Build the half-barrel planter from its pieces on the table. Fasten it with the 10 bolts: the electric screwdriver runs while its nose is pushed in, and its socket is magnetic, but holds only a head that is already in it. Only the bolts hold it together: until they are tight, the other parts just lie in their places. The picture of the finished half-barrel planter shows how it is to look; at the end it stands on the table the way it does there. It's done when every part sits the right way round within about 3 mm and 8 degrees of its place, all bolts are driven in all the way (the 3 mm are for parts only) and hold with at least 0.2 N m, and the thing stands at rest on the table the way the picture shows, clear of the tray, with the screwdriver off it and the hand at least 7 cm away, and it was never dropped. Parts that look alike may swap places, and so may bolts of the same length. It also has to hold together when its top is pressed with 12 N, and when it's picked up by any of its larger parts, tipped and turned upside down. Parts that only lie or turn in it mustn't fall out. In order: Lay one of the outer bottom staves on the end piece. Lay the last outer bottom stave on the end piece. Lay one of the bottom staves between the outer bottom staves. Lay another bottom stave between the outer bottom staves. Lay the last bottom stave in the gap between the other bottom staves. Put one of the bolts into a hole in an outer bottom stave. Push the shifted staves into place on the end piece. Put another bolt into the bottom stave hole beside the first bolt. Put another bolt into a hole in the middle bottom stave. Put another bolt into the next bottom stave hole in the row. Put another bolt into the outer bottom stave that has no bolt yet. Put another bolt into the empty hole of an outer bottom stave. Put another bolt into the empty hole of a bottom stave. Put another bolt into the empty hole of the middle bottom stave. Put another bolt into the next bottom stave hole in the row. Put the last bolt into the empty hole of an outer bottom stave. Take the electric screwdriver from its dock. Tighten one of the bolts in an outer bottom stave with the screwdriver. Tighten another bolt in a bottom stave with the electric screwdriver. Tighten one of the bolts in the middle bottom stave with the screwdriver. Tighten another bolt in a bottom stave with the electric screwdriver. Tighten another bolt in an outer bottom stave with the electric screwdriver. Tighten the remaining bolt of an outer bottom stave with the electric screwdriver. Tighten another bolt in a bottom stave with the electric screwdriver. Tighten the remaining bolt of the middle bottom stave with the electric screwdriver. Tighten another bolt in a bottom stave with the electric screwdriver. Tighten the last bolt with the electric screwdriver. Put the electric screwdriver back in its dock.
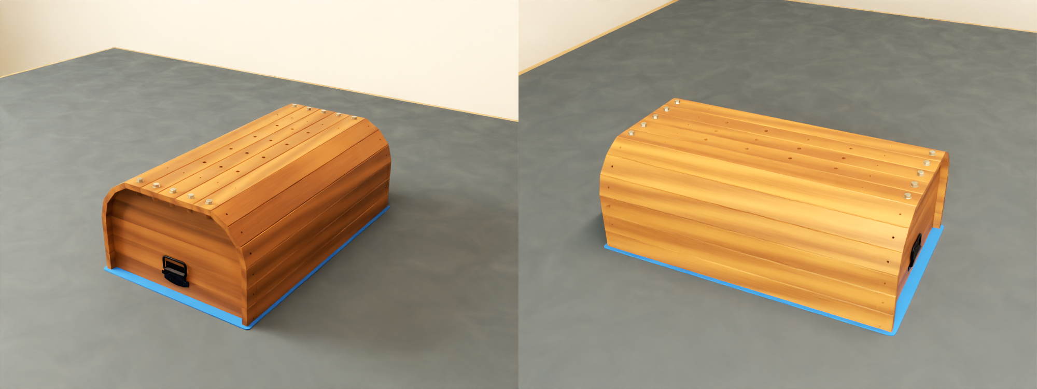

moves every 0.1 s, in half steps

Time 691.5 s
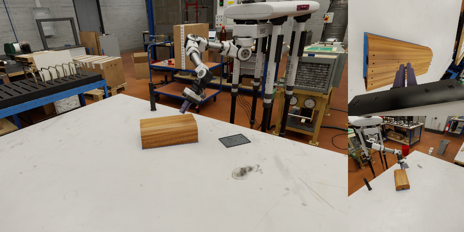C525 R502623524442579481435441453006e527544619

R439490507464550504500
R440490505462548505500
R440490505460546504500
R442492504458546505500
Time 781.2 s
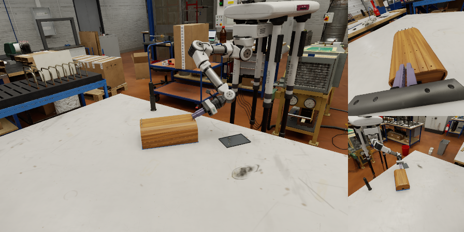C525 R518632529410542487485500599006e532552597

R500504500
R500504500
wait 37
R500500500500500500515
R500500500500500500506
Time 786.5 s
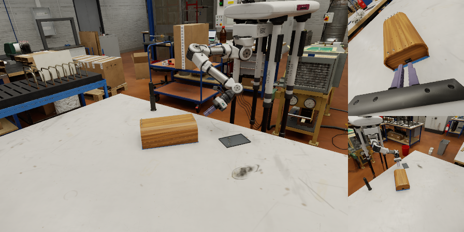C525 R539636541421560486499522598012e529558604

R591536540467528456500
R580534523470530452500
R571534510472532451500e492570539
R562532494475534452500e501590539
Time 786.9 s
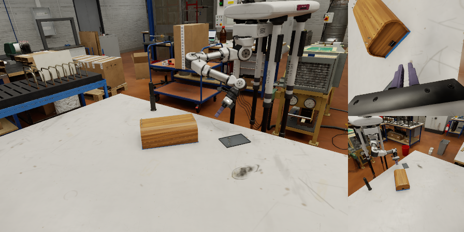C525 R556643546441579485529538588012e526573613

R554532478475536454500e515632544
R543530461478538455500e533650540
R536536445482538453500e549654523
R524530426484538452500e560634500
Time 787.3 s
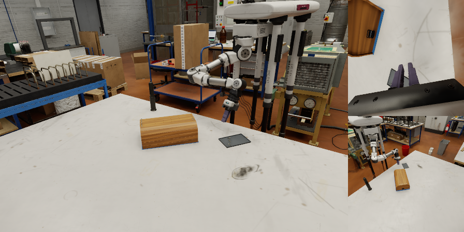C525 R566649539466593484563535570012e532601620

R518530413486540453500e567618478
R510528406491538458500e569594460
R505526404492534461500e568572447
R501522411494528470500e557548443
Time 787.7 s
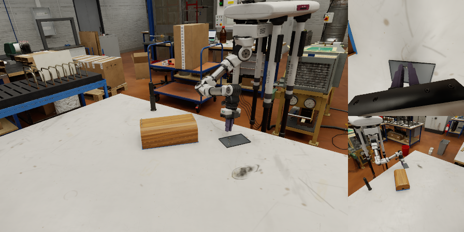C525 R569655521492598484587515547012e546621613

R501520420497522475500e547532446
R504516436498516481500e537518453
R505514451498512487500
R506508466497508495500e517506476
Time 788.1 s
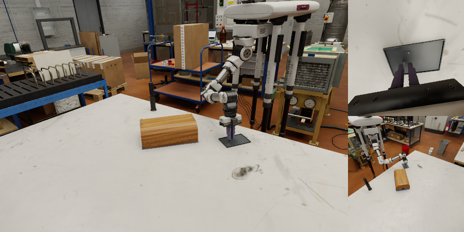C525 R570659507504598483594502535012e553626603

R503504479498504496500
R501502488
hold
R501500497
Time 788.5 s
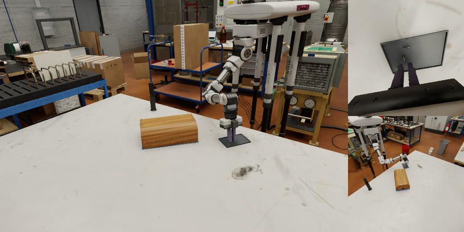C525 R570660504506598482594500533012e555626601

hold
hold
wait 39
R499500503
R495502513500502500500
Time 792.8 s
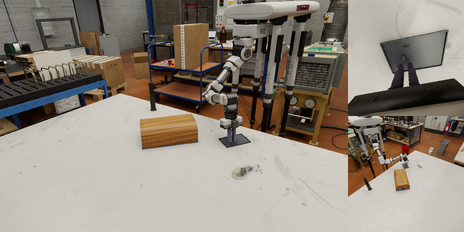C525 R570660504506598482594501533012e555626601

R490504525
R488506530
R489506528
R493510517500502500500
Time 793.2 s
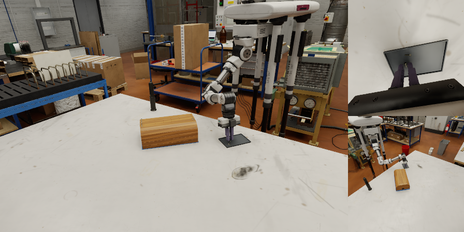C525 R568661510506598482595500532012e555629606

R497510508
R501508502
R500504500
hold
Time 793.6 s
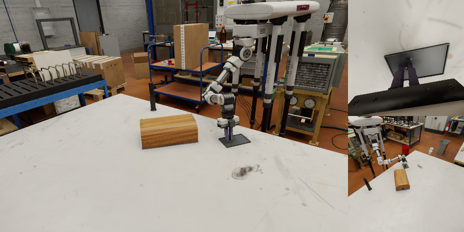C525 R567662511505598482595501531012e555629607

hold
R500500500500500500488
hold
hold
hold
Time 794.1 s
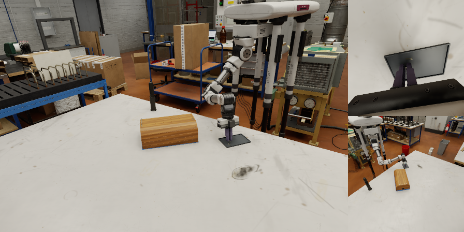C525 R567662511505598482595501531006e555629607

hold
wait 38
R500492500
R498478501500498500500
R493468503500494504500
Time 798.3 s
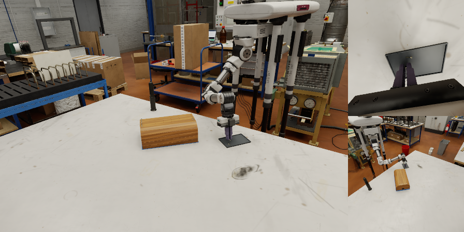C525 R567660511505598482595501532006e555629607

R486466507502490513500
R473464513502482521500
R462460518501472530500
R451458524505466538500
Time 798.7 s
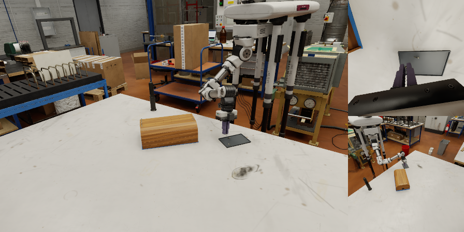C525 R561652514491598482587516546006e550624607

R449458527508462543500
R447460528511460546500
R446460526513460545500e449432514
R446460526517462545500e442410513
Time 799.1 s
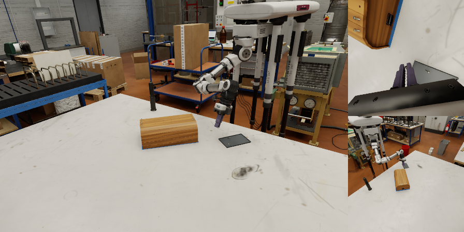C525 R550644519465592484562536570006e540613610

R445460529519462544500e439390512
R447462528521464543500e444376509
R447464528524466544500e456382506
R447464528525468543500e469380500
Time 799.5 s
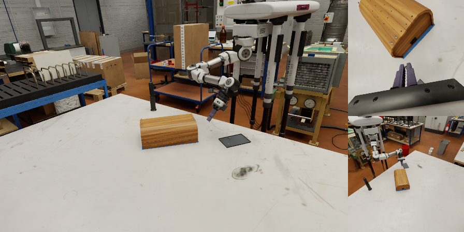C525 R539636525441579485529538588006e529589612

R447466528528468544500e479380493
R449466527530470543500e489374486
R449470527534472542500e499388480
R451470524533476540500e510394475
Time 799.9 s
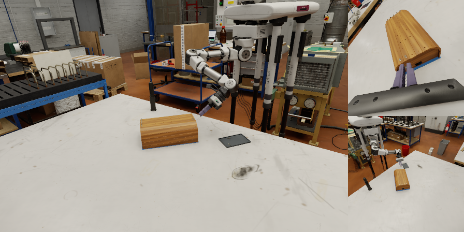C525 R527629531422561486500521598006e527565610

R455476522529480537500
R465486519526486532500e511452481
R470492517521490525500
R478504510515492517500
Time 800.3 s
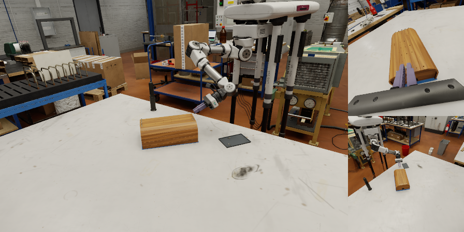C525 R520626534412546487487503599006e529553606

R482518504509496509500
R487522502504498505500
R491520500
R496512500
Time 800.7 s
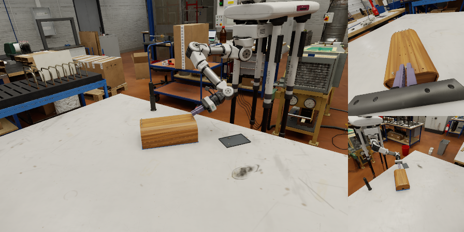C525 R518630535411543487485500599006e529554605

R497508499
hold
R500502500
hold
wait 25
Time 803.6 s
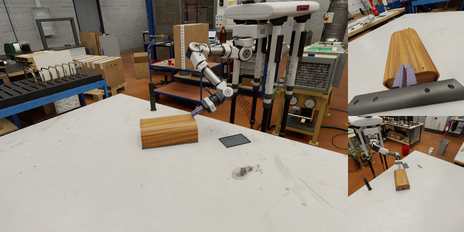C525 R518631535411544487485500599006e529555605

R498500501501500497500
R498502501500500496500
hold
hold
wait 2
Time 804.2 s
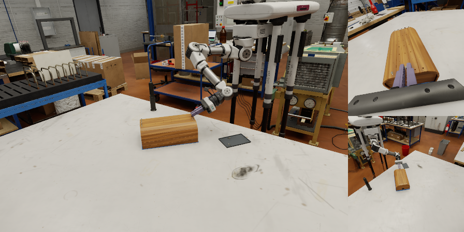C525 R518631535412545487485500599006e529555606

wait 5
R500504500
R500506500
R500506500
R500504500
